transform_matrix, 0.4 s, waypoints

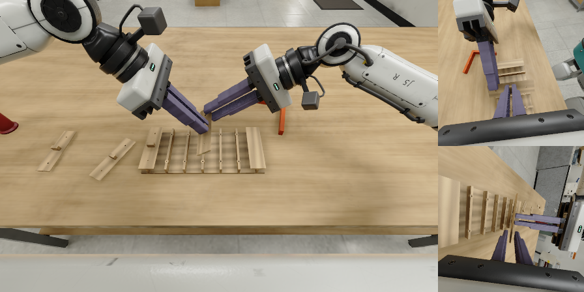R 453 15 108, -1 82 -57, 0 57 82, 18. L 408 39 110, 1 -57 -82, -100 -1 0, 7. Base. Camera 142 0 408, 58 0 -82, 0 -100 0
right matrix: -1.000 0.002 -0.008 0.453 -0.005 0.572 0.820 0.015 0.007 0.820 -0.572 0.108; gripper: 0.018
left matrix: 0.006 -1.000 0.006 0.408 -0.824 -0.008 -0.566 0.039 0.566 -0.002 -0.824 0.110; gripper: 0.007
base: 0.000 0.000 0.000

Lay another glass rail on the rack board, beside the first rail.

right matrix: -1.000 0.006 -0.011 0.452 -0.005 0.569 0.823 -0.015 0.011 0.823 -0.569 0.127
left matrix: 0.006 -1.000 0.006 0.408 -0.829 -0.008 -0.559 0.039 0.559 -0.002 -0.829 0.110; gripper: 0.000
base: 0.001 0.000 0.000
